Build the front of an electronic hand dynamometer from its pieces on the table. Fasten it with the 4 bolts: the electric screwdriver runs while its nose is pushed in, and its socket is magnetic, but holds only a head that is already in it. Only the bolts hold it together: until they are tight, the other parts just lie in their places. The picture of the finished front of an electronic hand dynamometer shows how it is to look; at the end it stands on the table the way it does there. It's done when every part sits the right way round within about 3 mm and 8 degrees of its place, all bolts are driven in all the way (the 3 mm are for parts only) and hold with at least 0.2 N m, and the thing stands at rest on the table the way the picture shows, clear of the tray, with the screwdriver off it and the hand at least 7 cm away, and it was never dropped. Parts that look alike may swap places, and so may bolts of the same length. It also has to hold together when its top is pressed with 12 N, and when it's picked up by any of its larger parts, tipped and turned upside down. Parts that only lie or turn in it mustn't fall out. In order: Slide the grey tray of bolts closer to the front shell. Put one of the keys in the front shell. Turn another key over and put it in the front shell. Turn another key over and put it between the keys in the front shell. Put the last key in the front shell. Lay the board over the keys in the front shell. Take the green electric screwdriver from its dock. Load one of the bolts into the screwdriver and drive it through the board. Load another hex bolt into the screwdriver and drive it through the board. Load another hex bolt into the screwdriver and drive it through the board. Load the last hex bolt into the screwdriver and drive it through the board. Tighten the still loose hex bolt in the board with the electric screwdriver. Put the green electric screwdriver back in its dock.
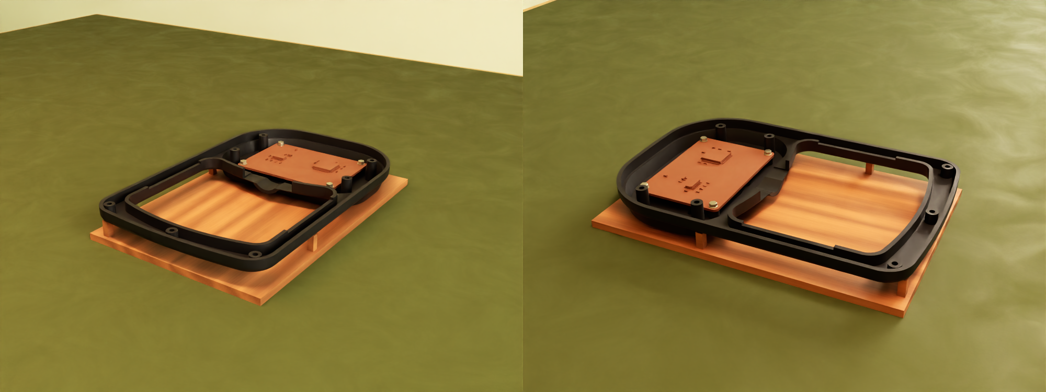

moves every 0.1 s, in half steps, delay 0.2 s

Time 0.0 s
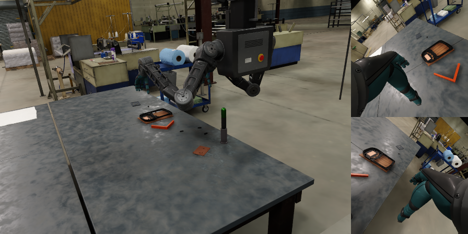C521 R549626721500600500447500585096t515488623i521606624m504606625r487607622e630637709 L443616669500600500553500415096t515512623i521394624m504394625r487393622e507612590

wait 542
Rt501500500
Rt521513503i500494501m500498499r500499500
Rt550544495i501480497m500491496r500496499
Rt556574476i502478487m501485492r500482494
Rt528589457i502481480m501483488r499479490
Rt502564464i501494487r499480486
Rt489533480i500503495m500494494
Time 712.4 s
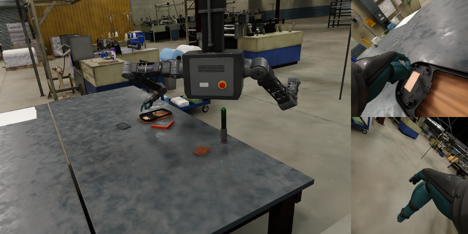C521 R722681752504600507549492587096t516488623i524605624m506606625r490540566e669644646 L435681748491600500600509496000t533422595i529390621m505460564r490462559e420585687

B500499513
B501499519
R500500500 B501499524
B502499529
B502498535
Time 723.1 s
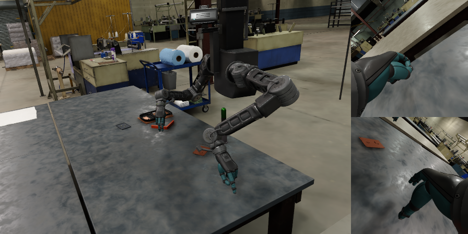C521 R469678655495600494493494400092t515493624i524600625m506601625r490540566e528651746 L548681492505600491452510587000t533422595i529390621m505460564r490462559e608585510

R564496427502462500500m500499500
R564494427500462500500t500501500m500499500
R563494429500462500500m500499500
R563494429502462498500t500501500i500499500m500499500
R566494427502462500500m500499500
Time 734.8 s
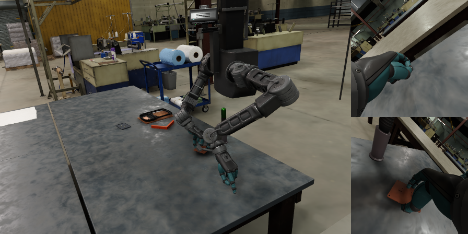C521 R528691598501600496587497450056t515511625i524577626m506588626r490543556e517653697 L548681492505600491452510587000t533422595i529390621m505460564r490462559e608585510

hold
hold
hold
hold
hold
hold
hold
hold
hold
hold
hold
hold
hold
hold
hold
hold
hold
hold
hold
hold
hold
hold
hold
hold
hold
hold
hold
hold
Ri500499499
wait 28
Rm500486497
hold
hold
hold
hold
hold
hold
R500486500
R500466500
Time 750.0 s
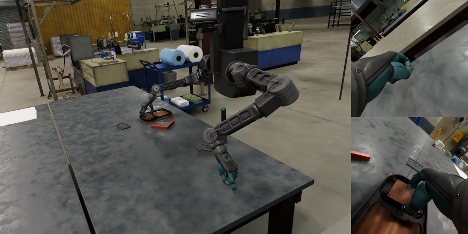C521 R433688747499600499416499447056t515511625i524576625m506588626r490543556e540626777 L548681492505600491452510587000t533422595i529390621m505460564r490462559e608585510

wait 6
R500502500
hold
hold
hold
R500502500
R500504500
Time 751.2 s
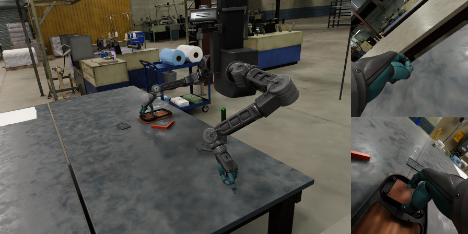C521 R433688747499600499416499447056t515511625i524576625m506588626r490543556e540627777 L548681492505600491452510587000t533422595i529390621m505460564r490462559e608585510

R500504500
R500500500t501514498i500496500m500491500
R500498500t501510498i499493500m500494501
Rt500508498i499493500m500494500
Rt500506499i500494500m500494500
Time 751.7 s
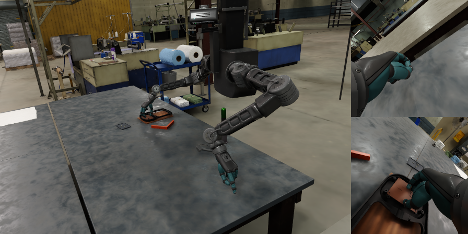C521 R433689747499600499416499447031t516527623i524573625m506573624r490543556e540627777 L548681492505600491452510587000t533422595i529390621m505460564r490462559e608585510

R500500500t500503500
Rt500504500i500496500m500496500
Rt500505499i500495499m500495499
Rt500506499i500495499m500495499
Ri500496499m500496499
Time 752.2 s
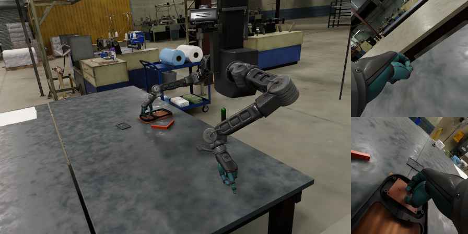C521 R433689747499600499416499447015t516536622i523565625m506565624r490543556e540627777 L548681492505600491452510587000t533422595i529390621m505460564r490462559e608585510

Rt500504500i500497500m500497500
Rt500499501i500501501m500501501r500500501
R502498500t499483504i501514503m500514503r500498504
Rt499466504i500526502m500523503r501497507
Rt499465502i500528500m500526501r500499506
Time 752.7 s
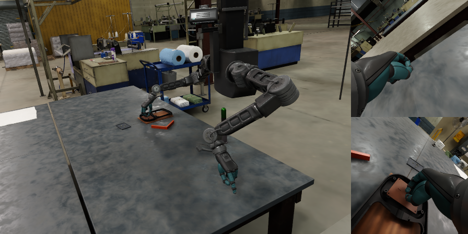C521 R433689747499600499416499447007t516540622i523561624m506562624r490543556e540627777 L548681492505600491452510587000t533422595i529390621m505460564r490462559e608585510

R500500500m500522499r500499506
Rm500511499r500500504
Rt500496499m500503500
hold
hold
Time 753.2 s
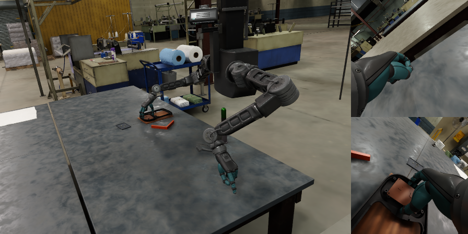C521 R433688747499600499416499447075t515502625i523592625m506593625r490540565e540627777 L548681492505600491452510587000t533422595i529390621m505460564r490462559e608585510

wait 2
R500490500
R500480500
R500472504
R499470512
R501462524
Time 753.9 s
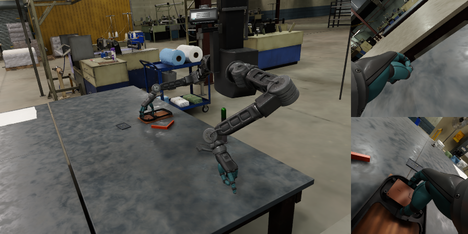C521 R433686747499600499415499447076t515501624i523592625m506592625r490540566e540626778 L548681492505600491452510587000t533422595i529390621m505460564r490462559e608585510

R502458532
R502460532
R505470526
R503482514
hold
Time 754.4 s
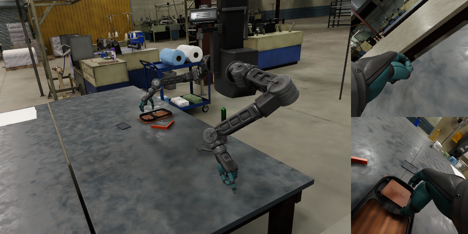C521 R433677753499600499415499447076t515501624i523592625m506592625r490540566e541620781 L548681492505600492452510587000t533422595i529390621m505460564r490462559e608585510

hold
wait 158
Rt500499500i499502500m500494499
Rt500495500i496507500m499477491
Rt500490500i494510500m499457470
Rt500489499i493509499m500461456
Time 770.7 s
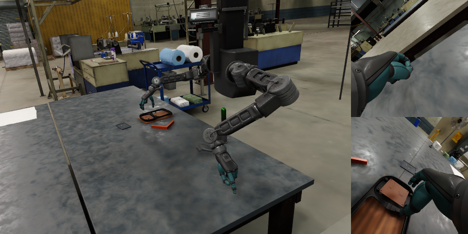C521 R434674754499600499415499447076t515501624i523593625m506591625r490540566e542619782 L548681492505600491452510587000t533422595i529390621m505460564r490462559e608585510

Ri495506498m501478465
hold
Rm500498493
Ri500502499m500500495
Rt500499500
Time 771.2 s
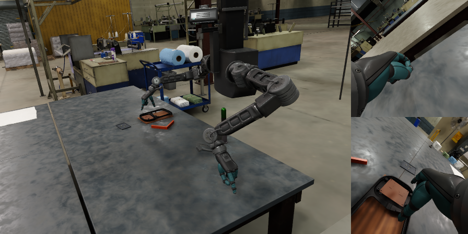C521 R434674754499600499415499447070t515489623i515603624m506543579r490540566e542619782 L548681492505600491452510587000t533422595i529390621m505460564r490462559e608585510

hold
hold
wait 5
R500500500500502500500
R500502500500508500500
R500504498500516500500
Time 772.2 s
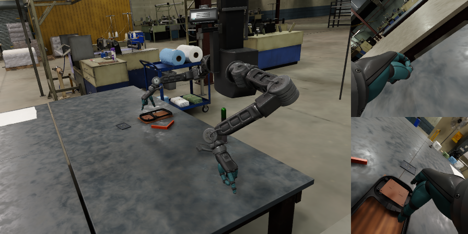C521 R434674754499600499415499447070t515488623i515601625m506543575r490540566e542619782 L548681492505600491452510587000t533422595i529390621m505460564r490462559e608585510

R498504496500524502500
R498504494500532502500
R498504492500536500500
R500506492500536498500
R498504492500536500500
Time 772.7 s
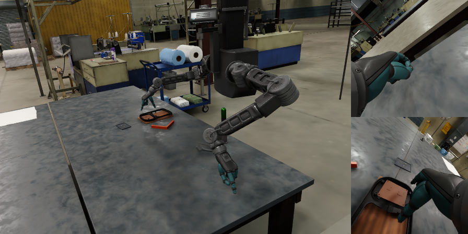C521 R433675754498600499406498465070t515488623i515601625m506543575r490540566e544620782 L548681492505600491452510587000t533422595i529390621m505460564r490462559e608585510

R498504494500538500500
R498504492500538500500
R498504492500538500500
R498504492500538500500
R498504492500536500500
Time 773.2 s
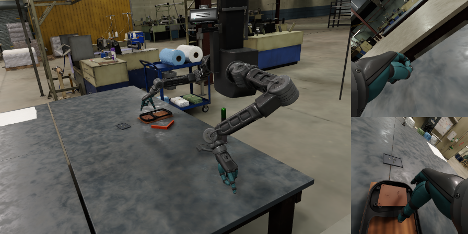C521 R433676752499600500400499498070t515488623i515601625m506543575r490540566e545624780 L548681492505600491452510587000t533422595i529390621m505460564r490462559e608585510

R498504494502536500500
R498504492502536500500
R498504492500538500500
R498504492500538500500
R498504494500538500500e481522477
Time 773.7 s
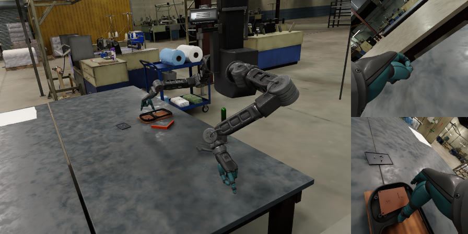C521 R433677750499600501405498531070t515488623i515601625m506543575r490540566e543632774 L548681492505600491452510587000t533422595i529390621m505460564r490462559e608585510

R498504494500536500500
R498506494502536500500
R498506494502536498500
R498506494500538498500
R498504494500538500500
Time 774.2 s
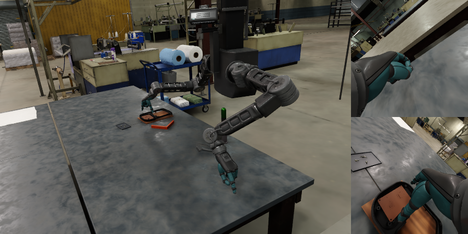C521 R432679748499600501421498561070t515488623i515601625m506543575r490540566e538638767 L548681492505600491452510587000t533422595i529390621m505460564r490462559e608585510

R498504494500536500500
R498506494500536500500
R496512494500532500500
R496518492502524500500
R498528494502514500500
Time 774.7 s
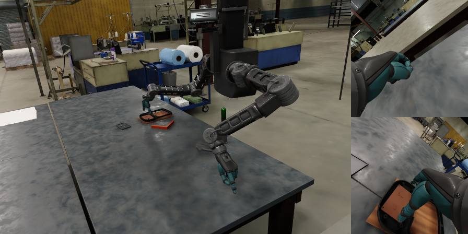C521 R432680747499600501446499584070t515488623i515601625m506543575r490540566e532644758 L548681492505600491452510587000t533422595i529390621m505460564r490462559e608585510

R500532496
R502522500
hold
hold
hold
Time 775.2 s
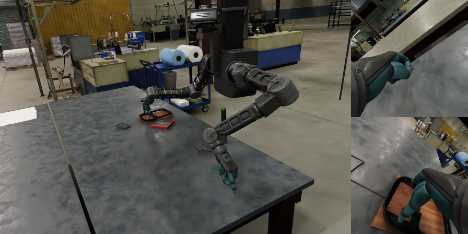C521 R432686746499600502453498588070t515488623i515601625m506543575r490540566e530647754 L548681492505600491452510587000t533422595i529390621m505460564r490462559e608585510

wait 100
R500504500
R500508498498500498500
R500512498
R500512498
R500512498
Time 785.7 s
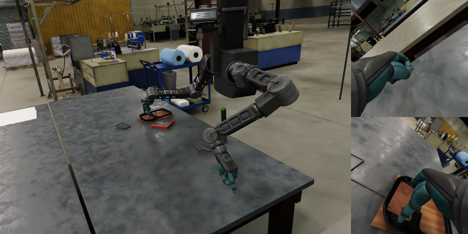C521 R432687745500600501453499588070t515488623i515601625m506543575r490540566e530647753 L548681492505600491452510587000t533422595i529390621m505460564r490462559e608585510

R502510498
R500508500
R500506500
R500506500
Ri500505498
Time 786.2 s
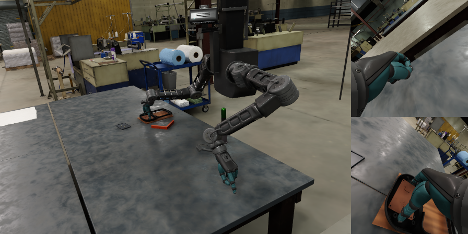C521 R432690745500600501453499588070t515488623i515601625m506543575r490540566e530648753 L548681492505600491452510587000t533422595i529390621m505460564r490462559e608585510

R500506500i500506498
R500506500i500505499
R500504500
R500504500
hold
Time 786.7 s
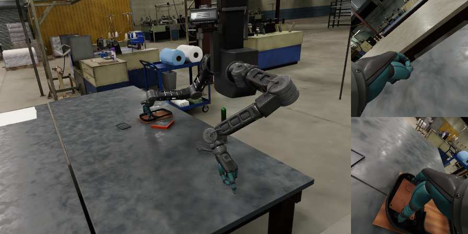C521 R432691745500600501453499588072t515488623i515606624m506543575r490540566e531648752 L548681492505600491452510587000t533422595i529390621m505460564r490462559e608585510

hold
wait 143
Rt500503501i500498501
Rt500509501i500488502
Ri500489502
Rt500504501i500495501
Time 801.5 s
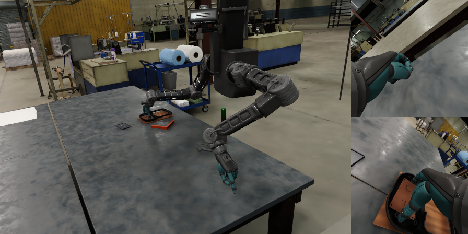C521 R432691745500600501453499588071t515489623i515605624m506543575r490540566e531648752 L548681492505600491452510587000t533422595i529390621m505460564r490462559e608585510

Rt500508502i500493502m500500498r500500498
Rm501500497r500500497
Rt500509502i500492502m501500497r500500497
Rm500500497r500500497
Rm500500497r500500497
